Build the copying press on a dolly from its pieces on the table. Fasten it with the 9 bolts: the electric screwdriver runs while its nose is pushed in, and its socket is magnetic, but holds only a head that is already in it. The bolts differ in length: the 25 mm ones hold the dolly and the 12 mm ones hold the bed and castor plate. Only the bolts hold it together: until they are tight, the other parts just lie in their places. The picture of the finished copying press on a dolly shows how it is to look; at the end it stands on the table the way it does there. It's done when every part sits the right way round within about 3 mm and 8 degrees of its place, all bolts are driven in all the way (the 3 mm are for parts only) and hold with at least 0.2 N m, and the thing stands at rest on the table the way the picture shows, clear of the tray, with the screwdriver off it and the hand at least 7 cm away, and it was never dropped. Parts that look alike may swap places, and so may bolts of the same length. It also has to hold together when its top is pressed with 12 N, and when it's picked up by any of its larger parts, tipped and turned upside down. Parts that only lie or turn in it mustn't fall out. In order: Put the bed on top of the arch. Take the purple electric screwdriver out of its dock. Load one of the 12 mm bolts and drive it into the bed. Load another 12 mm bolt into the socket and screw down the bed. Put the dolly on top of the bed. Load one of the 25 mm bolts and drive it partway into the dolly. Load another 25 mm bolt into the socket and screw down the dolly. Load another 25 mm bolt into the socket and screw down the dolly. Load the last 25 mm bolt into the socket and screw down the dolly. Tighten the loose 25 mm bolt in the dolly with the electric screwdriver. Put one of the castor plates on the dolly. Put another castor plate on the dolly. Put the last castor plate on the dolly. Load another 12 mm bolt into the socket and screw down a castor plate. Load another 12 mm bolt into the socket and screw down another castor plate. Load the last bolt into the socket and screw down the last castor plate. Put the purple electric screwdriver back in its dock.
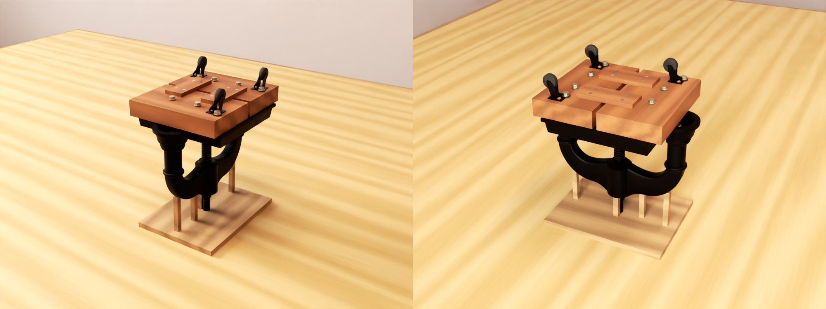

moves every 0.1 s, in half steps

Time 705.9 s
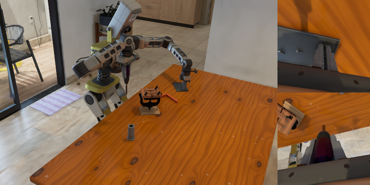C529 R493673611501600500446501416032e435651585 L604750725500600500512500401004e569674784

hold
hold
hold
hold
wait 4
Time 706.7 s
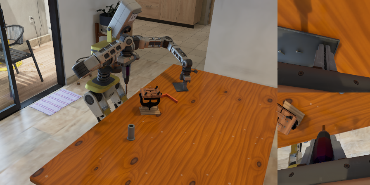C529 R493673611501600500446501416032e435651585 L605750725500600500512500401002e569674784

Le486552509
hold
hold
L500502503
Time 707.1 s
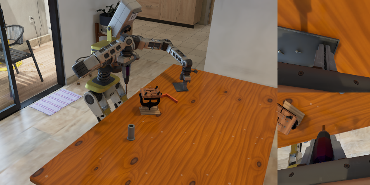C529 R493673611501600500446501416032e434651585 L605750725500600500512500401002e568681785

hold
hold
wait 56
R503498503 L500500500
R509498514 L500494500
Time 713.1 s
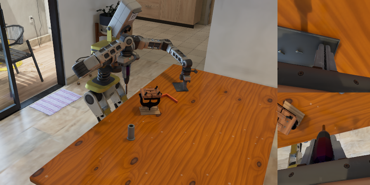C529 R493673611501600500446501416032e434651585 L605750725500600500512500401002e568681785

R516498526500498500500 L496486498498504501500
R526496541500496500500 L489476493494510502500
R537496555500494500500 L480472488488520507500
R549494571500492500500 L463468481480534511500
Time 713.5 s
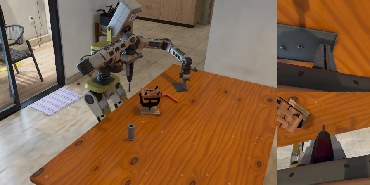C529 R499672619501600500449500414032e443647585 L602746724497600496504496400002e567679787

R556492581500492500500 L447470474473546514500
R556492584502492499500 L435472468467558517500
R556492584502492499500e584458529 L428474466461566516500
R555490582500494500500 L425474466456568513500
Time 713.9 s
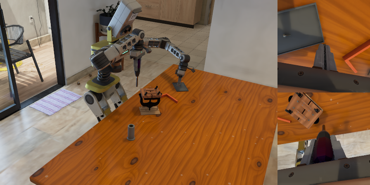C529 R511671637501600500454501411032e461638589 L589740717481595477465471411002e564679792

R556490584500494500500 L426470467451566509500
R557494585502492499500 L431466466446564503500
R557494585502492499500 L434462467442560499500
R556492584500492500500 L436456467441554494500
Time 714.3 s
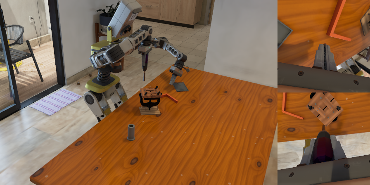C529 R523670655500600500459500409032e480632600 L573732710462581456433443453002e560680797

R556492584500492500500 L441452469438548491500
R556494584500492497500 L447452471435544487500
R557494582500492497500e558482574 L454450473432538481500
R557492585502492499500 L461448475430532478500
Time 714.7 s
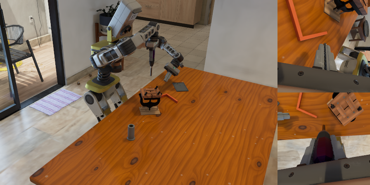C529 R535669674501600500464500407032e495628615 L562722703451560436419441507002e556680802

R555492582500494500500 L467448478429528473500
R549498571500494500500 L471452480428522469500
R540504558502494499500 L473458480431514466500
R530510540500496497500 L477466478441510469500
